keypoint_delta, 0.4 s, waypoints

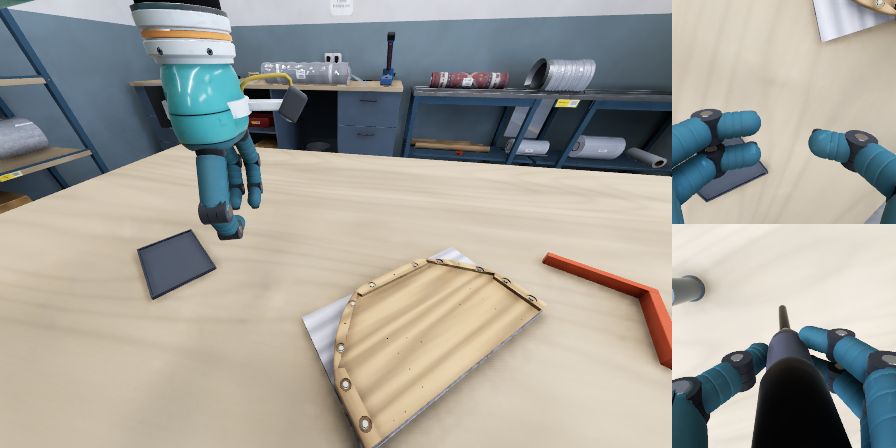R 708 45 -52, -16 99 -2, -89 -13 44, 19, tips 0 -17 145, 12 18 146, -12 19 145. L -108 147 215, 0 100 1, 15 1 -99, 30, tips 0 24 130, 12 -22 131, -12 -22 131. Base. Head 12 36. Camera 299, 0 59 81, 100 0 0

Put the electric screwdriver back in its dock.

R558478435505499510535506504t500528484i500474487m500479491 L500500500501500496499500505t500500500i500499500m500499500 E500500
